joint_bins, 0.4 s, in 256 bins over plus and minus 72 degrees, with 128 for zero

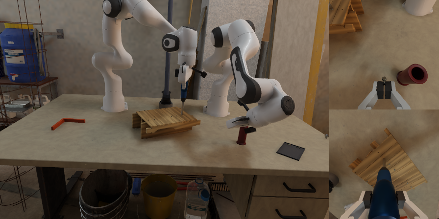R joints 16 6 39 123 -4 53 -18, 387 83 267, -1 0 -100, 97 -26 -1, 36. L joints 18 40 -26 99 26 98 4, 541 337 123, -73 -30 -61, -38 93 1, 2. Camera 1473 -35 515, -94 2 -33, 0 100 5

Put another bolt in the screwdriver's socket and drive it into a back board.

128 128 128 128 128 128 128 86 123 120 130 146 165 126 152 0
